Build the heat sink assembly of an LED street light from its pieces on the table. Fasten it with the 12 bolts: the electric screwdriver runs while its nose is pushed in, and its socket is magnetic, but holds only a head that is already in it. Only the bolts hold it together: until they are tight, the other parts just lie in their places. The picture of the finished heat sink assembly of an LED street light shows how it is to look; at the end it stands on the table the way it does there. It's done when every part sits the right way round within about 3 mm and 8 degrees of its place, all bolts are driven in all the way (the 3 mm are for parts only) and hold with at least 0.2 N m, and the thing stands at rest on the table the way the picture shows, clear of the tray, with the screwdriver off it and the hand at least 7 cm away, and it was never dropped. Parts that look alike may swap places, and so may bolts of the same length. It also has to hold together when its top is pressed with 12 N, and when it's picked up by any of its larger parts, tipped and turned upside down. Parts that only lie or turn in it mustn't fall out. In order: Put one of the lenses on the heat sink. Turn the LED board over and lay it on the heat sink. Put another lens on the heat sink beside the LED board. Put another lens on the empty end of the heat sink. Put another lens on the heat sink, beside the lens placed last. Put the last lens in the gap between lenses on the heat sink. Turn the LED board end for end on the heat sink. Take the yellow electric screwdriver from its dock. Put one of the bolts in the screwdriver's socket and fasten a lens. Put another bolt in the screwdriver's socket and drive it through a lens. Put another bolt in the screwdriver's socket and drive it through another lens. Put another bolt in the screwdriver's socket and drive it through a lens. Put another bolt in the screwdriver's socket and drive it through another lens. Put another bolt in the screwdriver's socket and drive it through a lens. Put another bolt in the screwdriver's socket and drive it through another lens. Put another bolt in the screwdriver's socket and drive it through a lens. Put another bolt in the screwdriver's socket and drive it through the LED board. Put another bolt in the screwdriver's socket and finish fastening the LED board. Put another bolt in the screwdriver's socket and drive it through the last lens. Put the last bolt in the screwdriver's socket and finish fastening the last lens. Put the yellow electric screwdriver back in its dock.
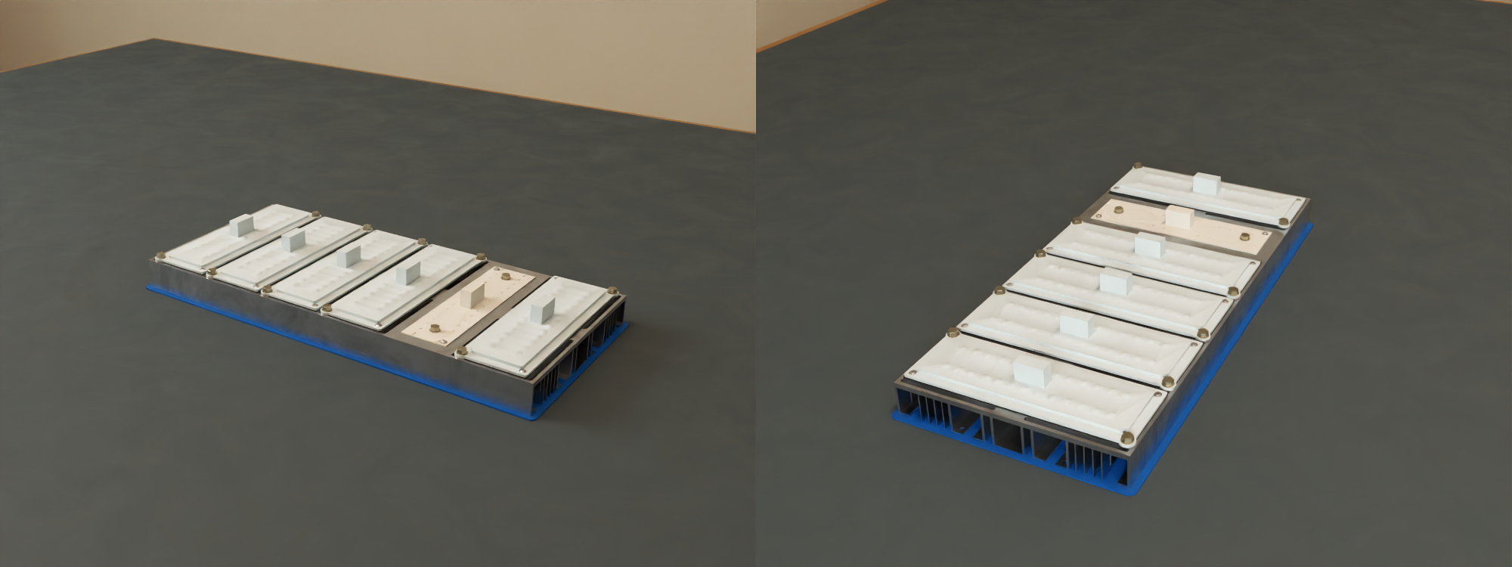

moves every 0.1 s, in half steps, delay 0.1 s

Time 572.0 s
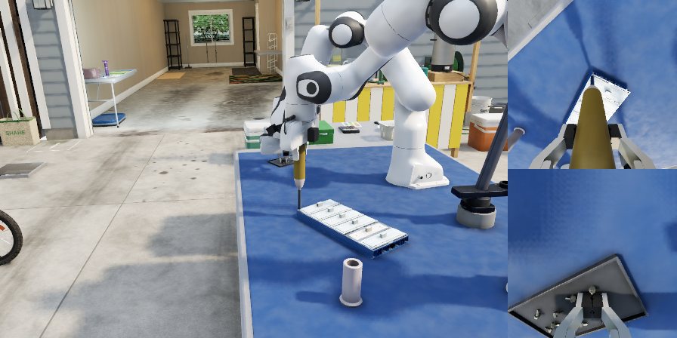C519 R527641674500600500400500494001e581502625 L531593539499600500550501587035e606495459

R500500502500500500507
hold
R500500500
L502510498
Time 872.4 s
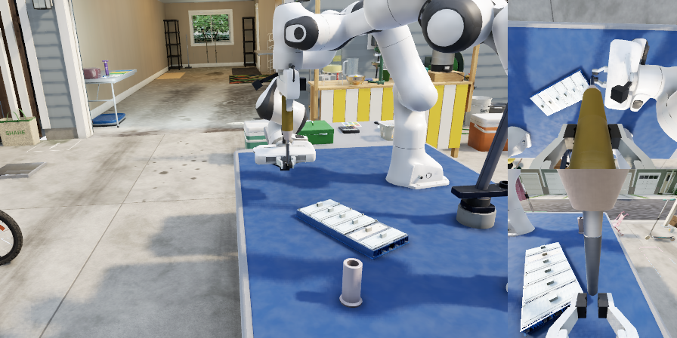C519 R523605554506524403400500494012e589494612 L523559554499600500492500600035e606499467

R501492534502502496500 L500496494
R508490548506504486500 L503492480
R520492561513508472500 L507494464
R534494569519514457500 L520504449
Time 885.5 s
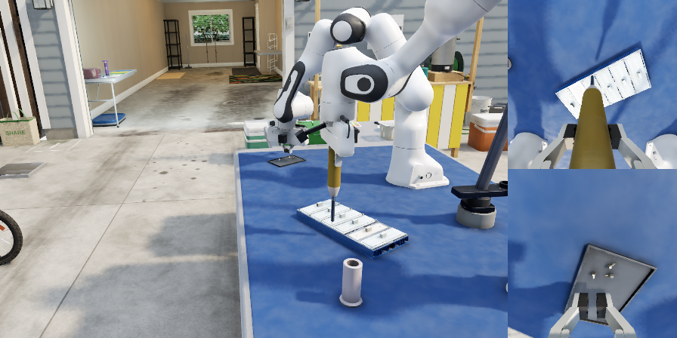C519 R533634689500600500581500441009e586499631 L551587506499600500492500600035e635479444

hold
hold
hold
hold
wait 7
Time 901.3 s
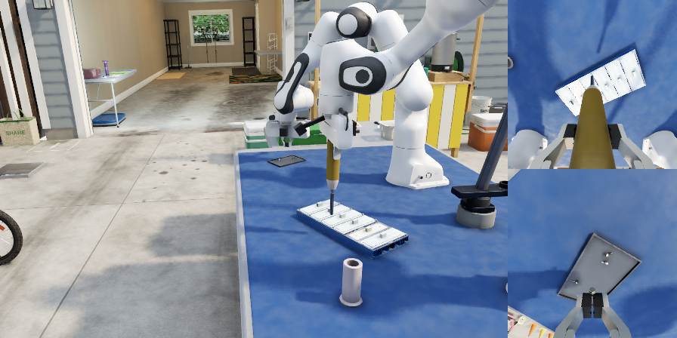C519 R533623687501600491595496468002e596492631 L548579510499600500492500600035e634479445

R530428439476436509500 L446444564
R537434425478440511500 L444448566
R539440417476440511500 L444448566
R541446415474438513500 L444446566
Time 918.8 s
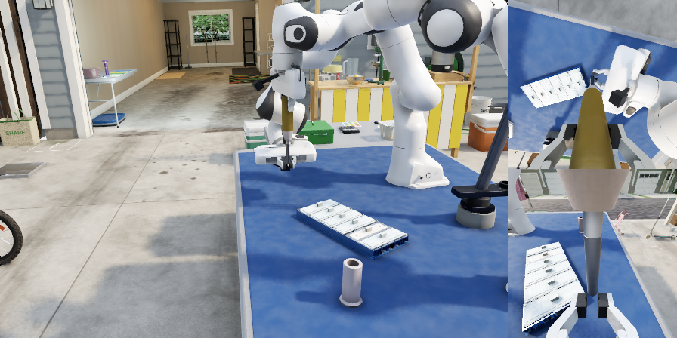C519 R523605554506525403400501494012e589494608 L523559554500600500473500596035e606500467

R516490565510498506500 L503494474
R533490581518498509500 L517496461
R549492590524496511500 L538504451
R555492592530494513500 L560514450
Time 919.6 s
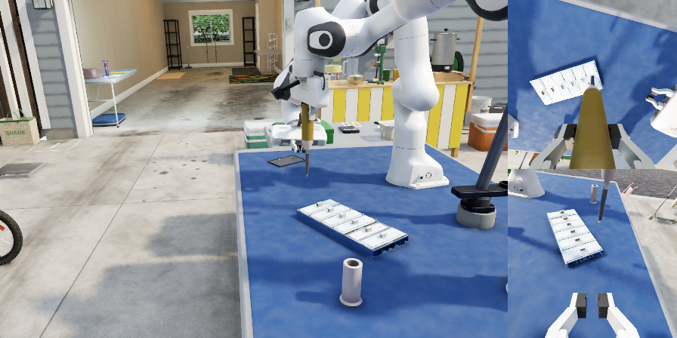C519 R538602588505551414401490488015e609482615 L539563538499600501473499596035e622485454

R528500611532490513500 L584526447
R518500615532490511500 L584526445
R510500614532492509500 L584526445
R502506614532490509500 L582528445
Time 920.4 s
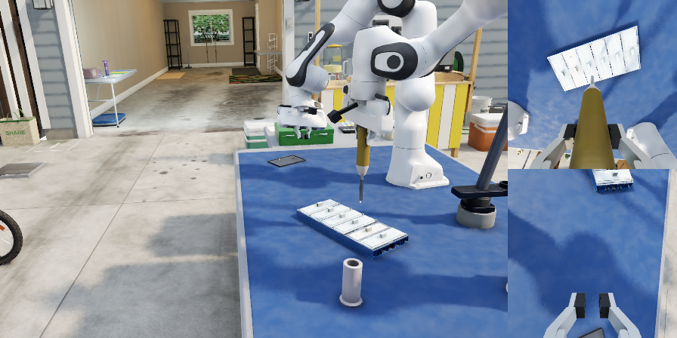C519 R544604635503584446407483468015e620479620 L574576514499600501473499596035e653477438

R467548601534488509500 L543542471
R459558591534488507500 L523538485
R453558584532488507500 L508524496
R451564582532488507500e420542507 L500512500
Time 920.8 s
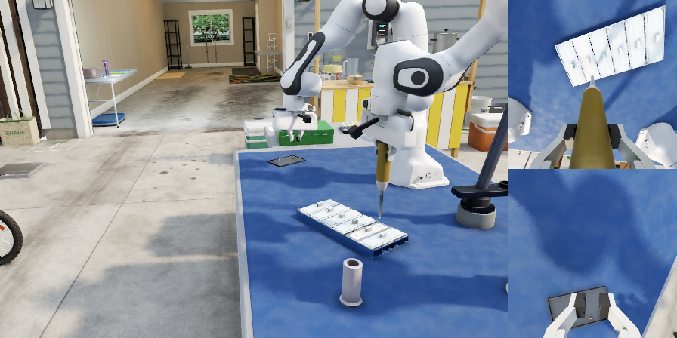C519 R537613657502595467411487456015e608484624 L584585507499600500473500596035e659477434

R449564582532490507500
R453564576530490505500
R456558571528490503500
R466548551522492503500 L500498500
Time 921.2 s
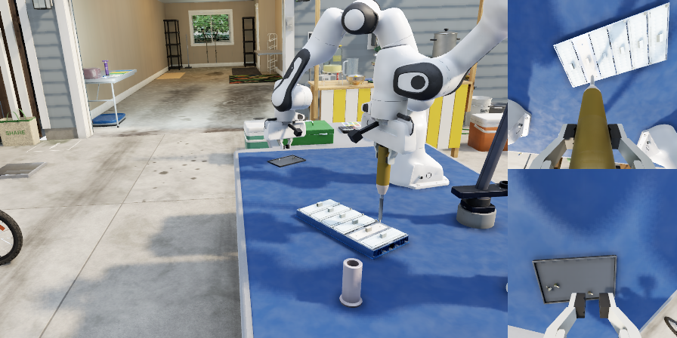C519 R528626674501599488415494447015e592494627 L584587507499600500473500596035e658477435

R479534531516494503500
R489518516
hold
R498502500502500502500
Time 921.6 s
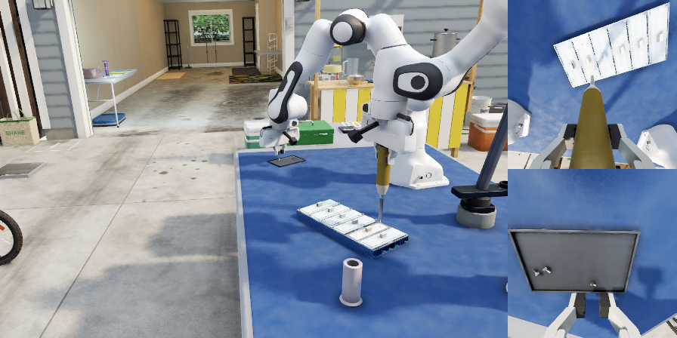C519 R523634682501600499418500443015e584501628 L584587507499600500473500596035e658477435

hold
hold
hold
hold
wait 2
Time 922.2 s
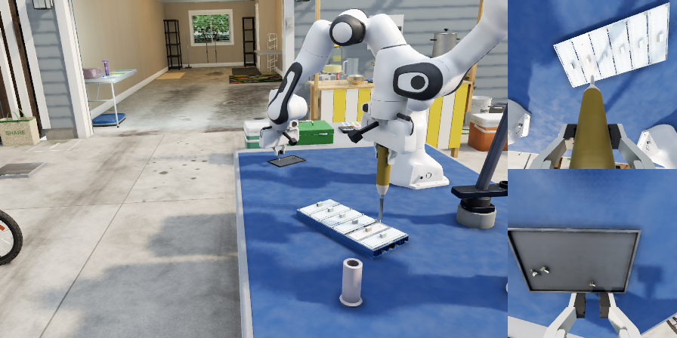C519 R523634682500600500418500443015e584501628 L584587507499600500473500596035e658477435

hold
hold
hold
hold
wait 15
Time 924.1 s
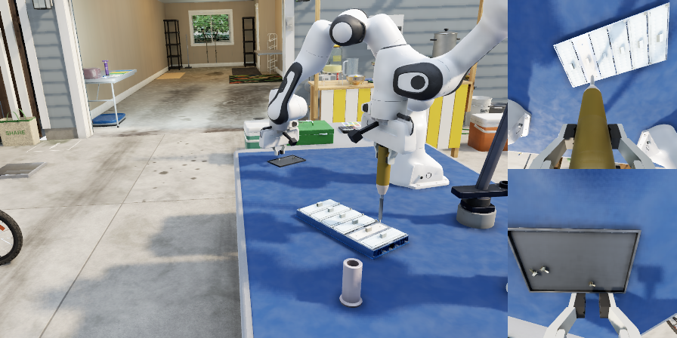C519 R523634682500600500418500443015e584501628 L584587507499600500473500596035e658477435

hold
hold
hold
hold
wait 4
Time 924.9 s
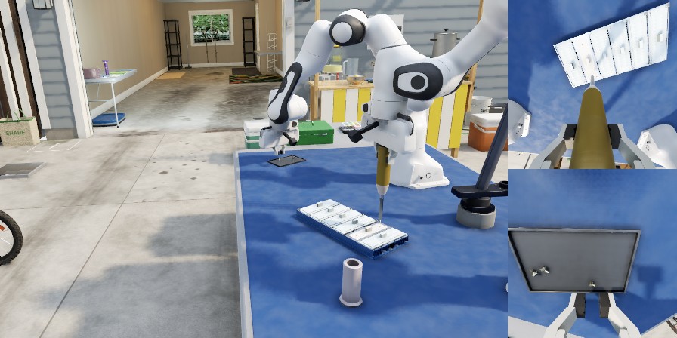C519 R523634682500600500418500443015e584501628 L584587507499600500473500596035e658477435

hold
hold
hold
hold
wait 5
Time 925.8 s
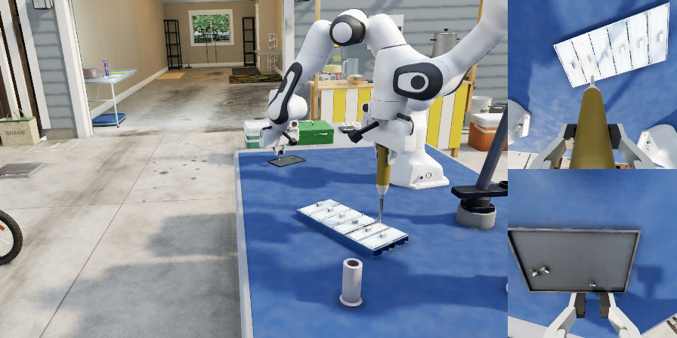C519 R523634682500600500418500443015e584501628 L584587507499600500473500596035e658477435

hold
hold
hold
hold
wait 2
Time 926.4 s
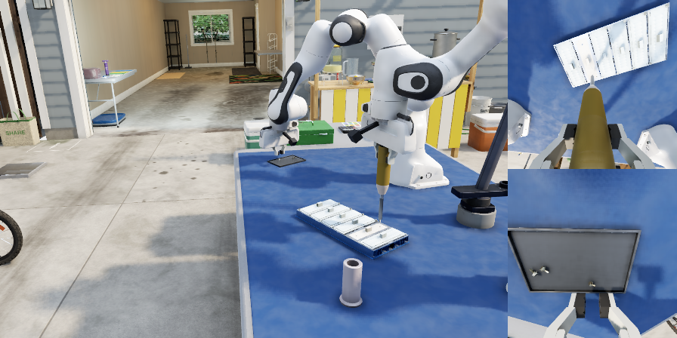C519 R523634682500600500418500443015e584501628 L584587507499600500473500596035e658477435

hold
hold
hold
hold
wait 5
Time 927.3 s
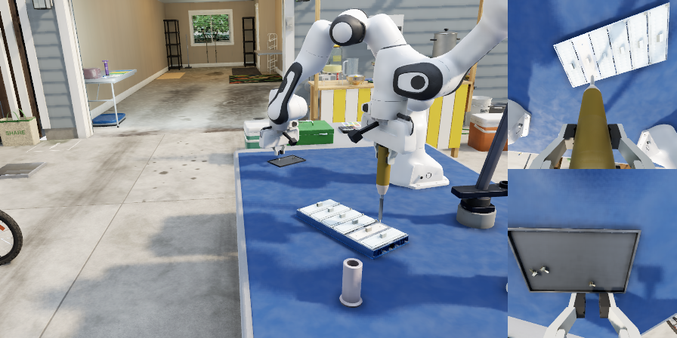C519 R523634682500600500418500443015e584501628 L584587507499600500473500596035e658477435

hold
hold
hold
hold
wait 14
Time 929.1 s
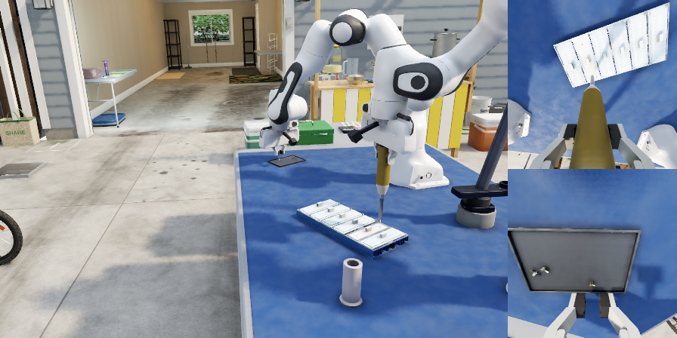C519 R523634682500600500418500443015e584501628 L584587507499600500473500596035e658477435

hold
hold
hold
hold
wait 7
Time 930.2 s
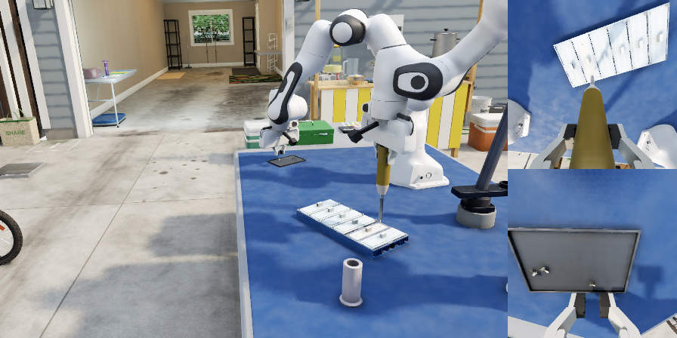C519 R523634682500600500418500443015e584501628 L584587507499600500473500596035e658477435

hold
hold
hold
hold
hold
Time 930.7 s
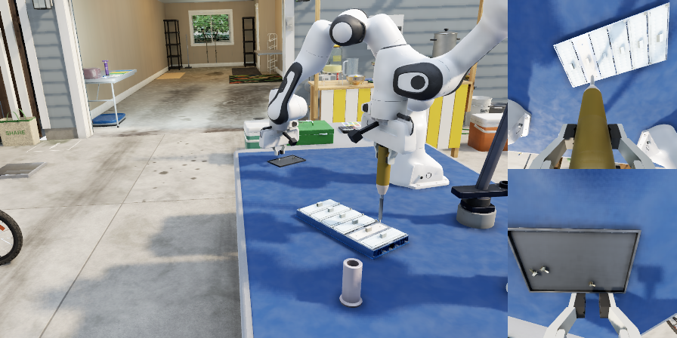C519 R523634682500600500418500443015e584501628 L584587507499600500473500596035e658477435

hold
hold
hold
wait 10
L500500500
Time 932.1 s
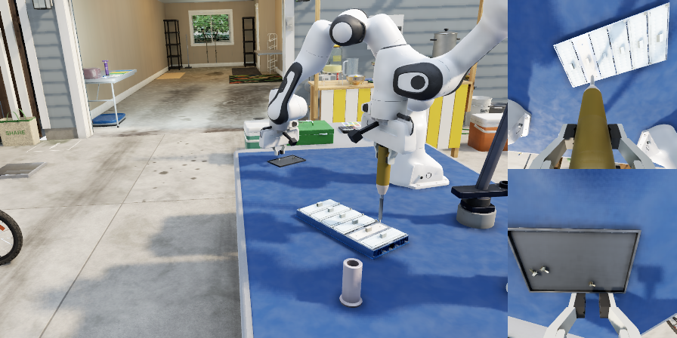C519 R523634682500600500418500443015e584501628 L584587507499600500473500596035e658477435

L502506502
L502512502
L502512500
L500510500
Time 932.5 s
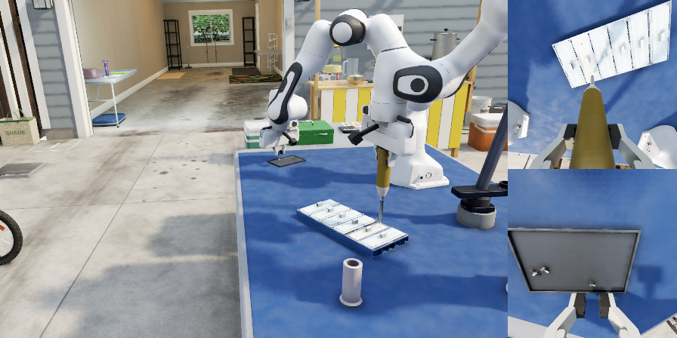C519 R523634682500600500418500443015e584501628 L585589507500600500473500596035e657477436

L500508500
L500506500
L500504500
L500504500
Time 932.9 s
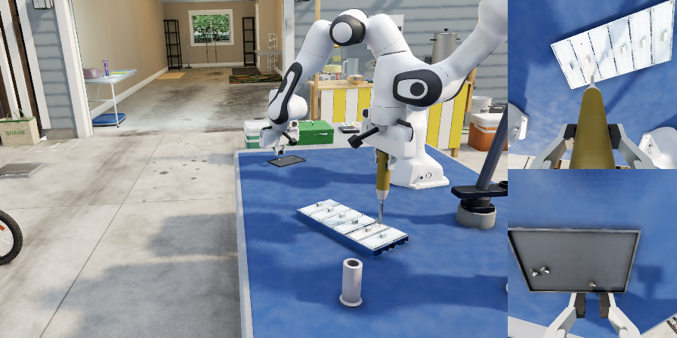C519 R523634682500600500418500443015e584501628 L585591507499600500473500596035e656477436

hold
hold
hold
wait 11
R500504500500498500500 L500500500
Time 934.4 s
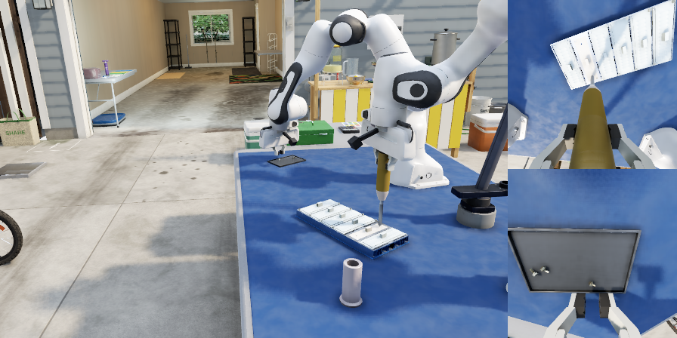C519 R523634682500600500418500443015e584501628 L585591507499600500473500596035e655477437

R502516500500490500500 L500506500
R502526500500486500500 L500512498
R504526500 L500516498
R502518502 L500516498
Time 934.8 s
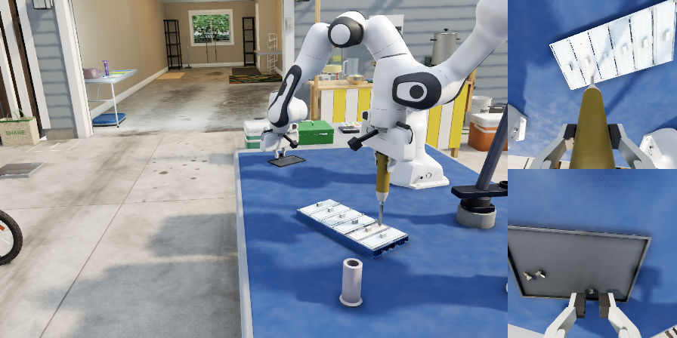C519 R523638682500600500422500437015e583502629 L585593507500600500473500596035e655477437

R500514502 L502514498
R500512502
R500506500
R500504498
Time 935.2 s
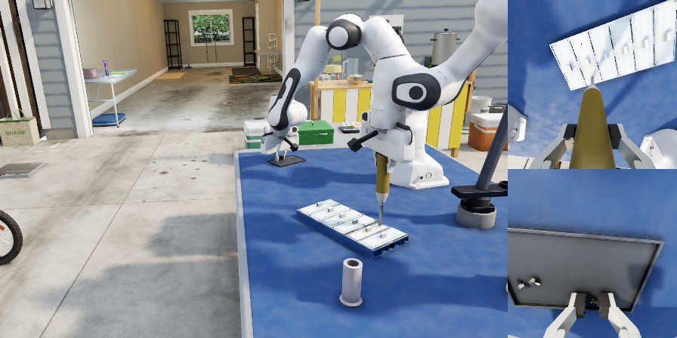C519 R523640682500600500422500437015e581504631 L585593507500600500473500596035e654477438

hold
R500502500 L502512500
R500500500500500500497
R500500500
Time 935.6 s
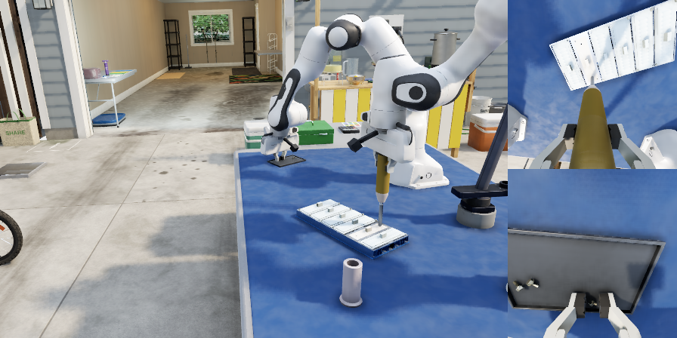C519 R523641682500600500422500437015e581505631 L585593508500600499473501596035e654477438

hold
hold
R500500500500500500497
hold
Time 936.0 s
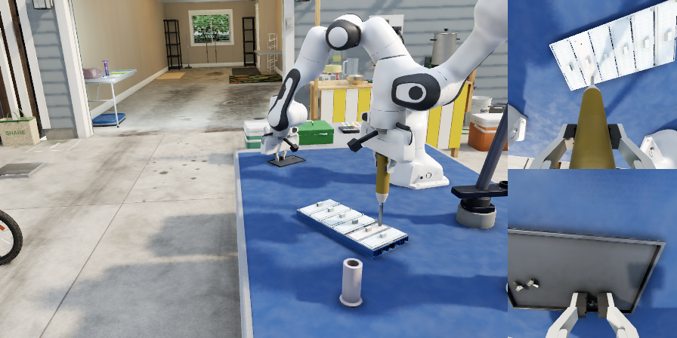C519 R523641682500600500422500437008e581505631 L585593508500600499473501596035e654477438

R500500500500500500497
hold
hold
hold
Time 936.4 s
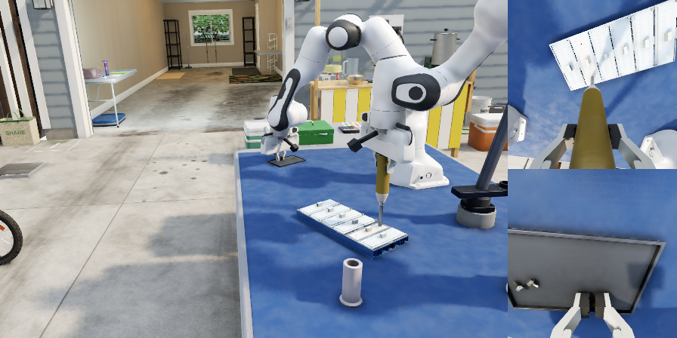C519 R523641682500600500422500437006e581505631 L585593508500600499473501596035e654477438

L502510498
hold
hold
L500510498
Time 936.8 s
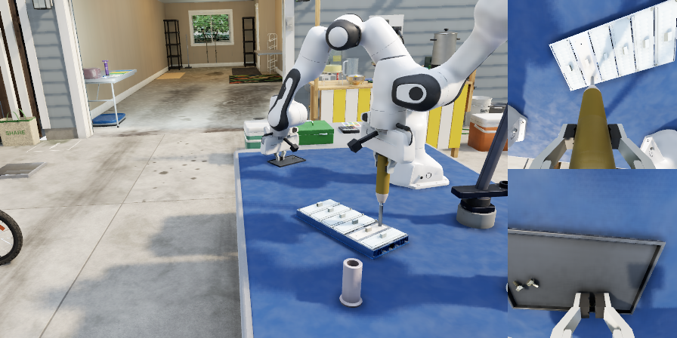C519 R523641682500600500422500437006e581505631 L585593507500600500473500596035e654477438

hold
hold
hold
hold
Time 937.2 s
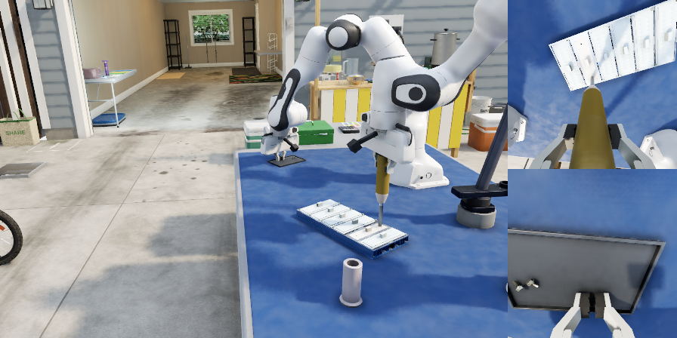C519 R523641682500600500422500437006e581505631 L584593507500600500473500596035e654477438

hold
L502510500
hold
hold
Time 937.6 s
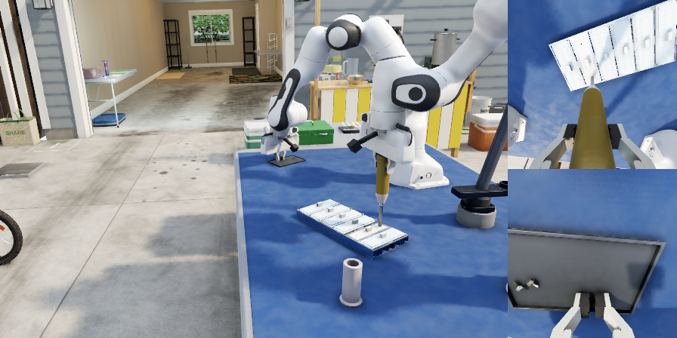C519 R523641682500600500422500437006e581505631 L584594508500600499473501596035e654477438

hold
L502510498
hold
hold
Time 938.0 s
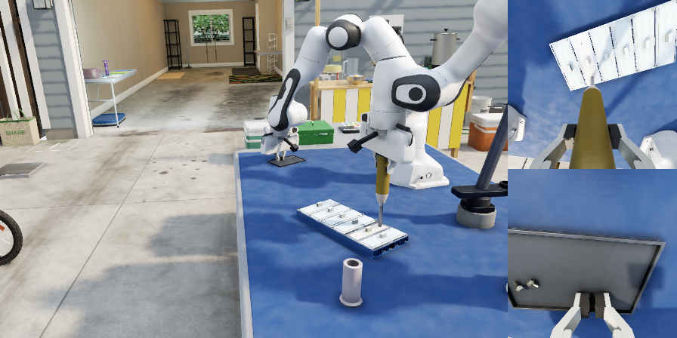C519 R523641682500600500422500437006e581505631 L584594507500600500472500596035e654477438

hold
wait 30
R502500496 L502502498
R506498490 L502488498
R508498486 L502468498
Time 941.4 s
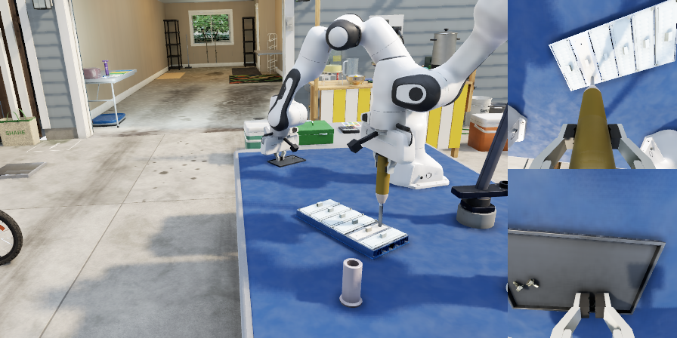C519 R524641682500600500422500437006e581504631 L585593507500600500473500596035e654477438

R510500486 L500450496
R508502488 L482438507
R504500494 L459438523
L435444534500500500500
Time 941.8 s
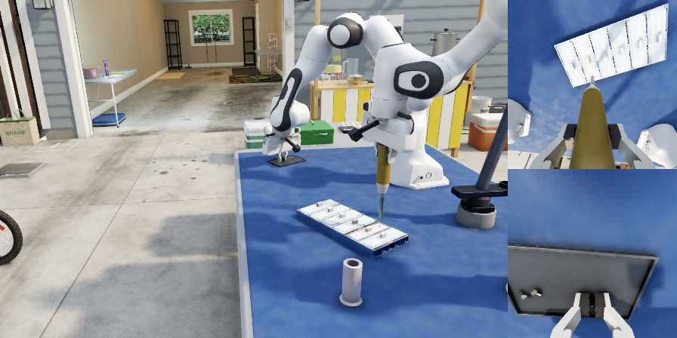C519 R525641679500600500422500437006e582503630 L582583508499600500473500596035e658477435

L421452541
L416458545
L417458543
L417460543
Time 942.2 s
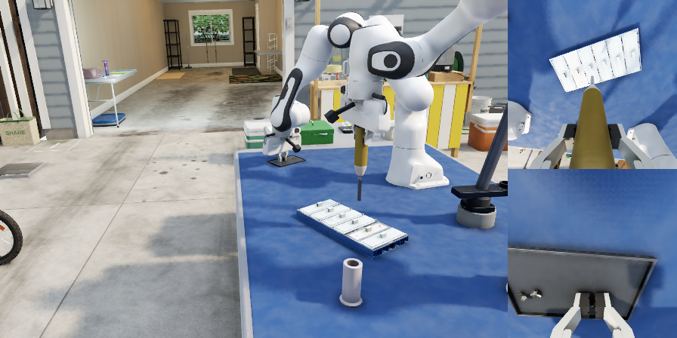C519 R526641679500600500422500437006e582503630 L568574516500600499473500596035e648477440

L417462543
L415462543
L413460543
L415462543
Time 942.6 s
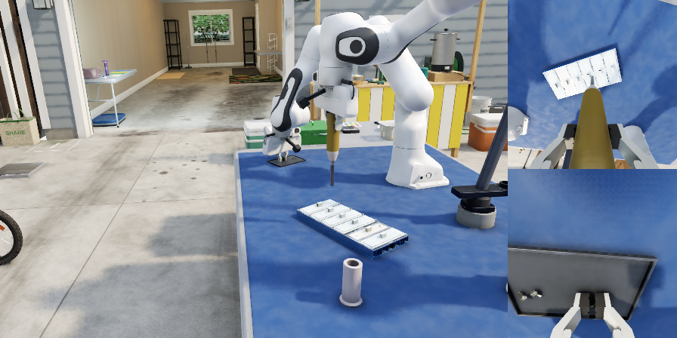C519 R526641679500600500422500437006e582503630 L548565526500600499473500596035e630481449

L416464545
L423466541
L429468538
L445474530
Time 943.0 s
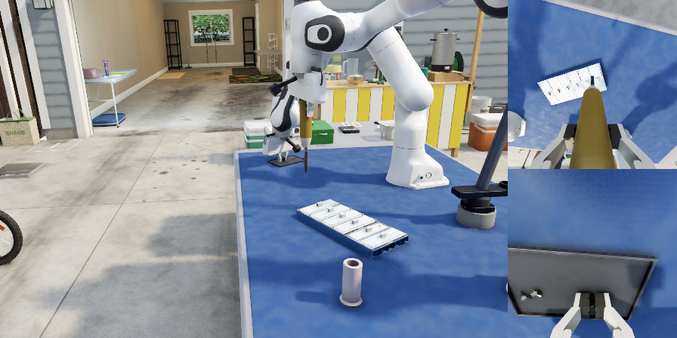C519 R526641679500600500422500437006e582503630 L531558535500600500473500596035e616488456

L465486523
L483494515
hold
hold
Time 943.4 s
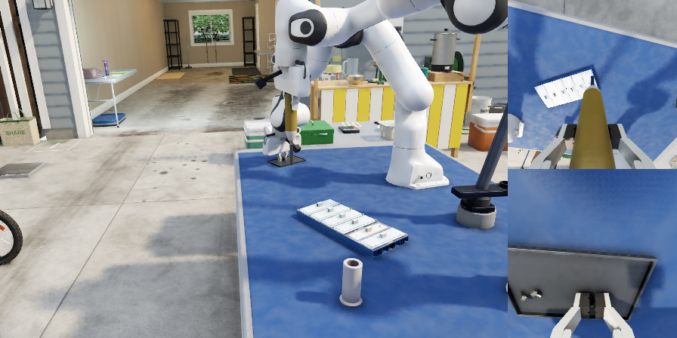C519 R526641679500600500422500437006e582503630 L524555540500600500473500596035e612491458

hold
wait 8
R500500500500500500509
hold
hold
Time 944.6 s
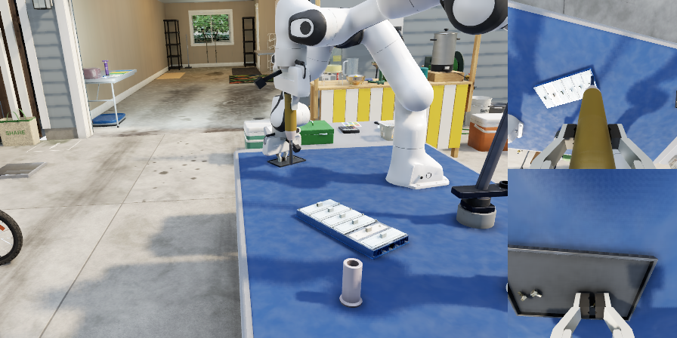C519 R526641679500600500422500437006e582503630 L524555540499600500473500596035e612491458

hold
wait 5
R500492500
R502478500500498500497e508488488
R494466508500486500500
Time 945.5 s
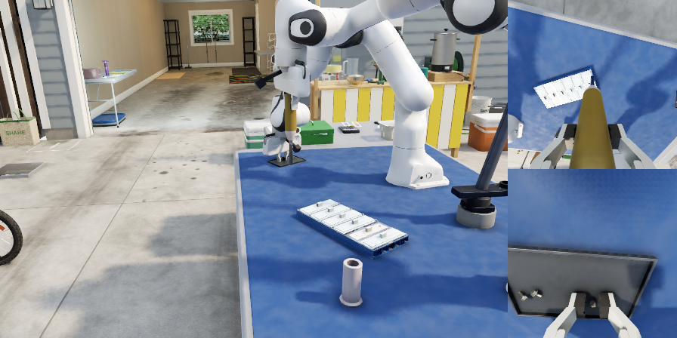C519 R526640679500600500422500437015e583502629 L524555540499600500473500596035e612491458

R483464515500468500500
R481474517500466498497
R486492512500476498500
R492502506500490500500
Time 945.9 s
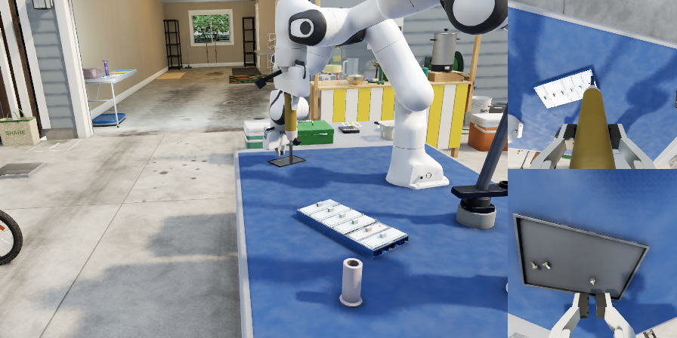C519 R523634681500600500436500423008e585500629 L524555540499600500473500596035e612491458

R498504504
hold
R500500500500500500500
hold
